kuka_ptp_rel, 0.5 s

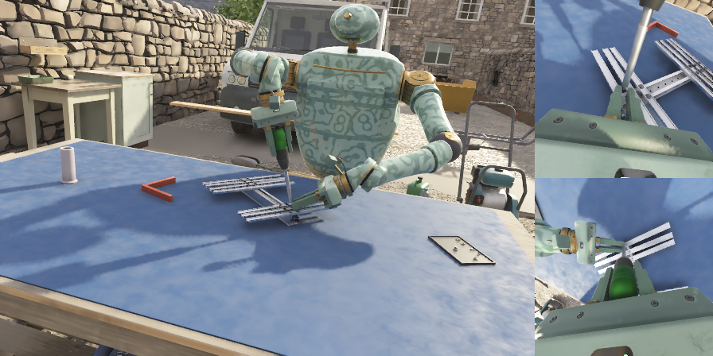R joints 109 14 -99 54 -94 97 -29, 623 -67 210, -7 28 -96, 61 -75 -26, 34. L joints 71 25 -79 72 -76 38 -68, 608 -12 62, 23 -83 -50, -96 -27 0, 9. Torso joints 257. Base. Camera 1591 231 457, -90 -31 -31, -35 93 9

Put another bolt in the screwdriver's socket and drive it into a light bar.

R: PTP_REL {A1 0.92, A2 0.35, A3 0.00, A4 0.31, A5 0.13, A6 0.90, A7 -0.27}
R: GRIP(24.5)
L: PTP_REL {A1 0.56, A2 3.13, A3 -0.13, A4 3.31, A5 -0.27, A6 0.44, A7 1.17}
L: GRIP(11.7)
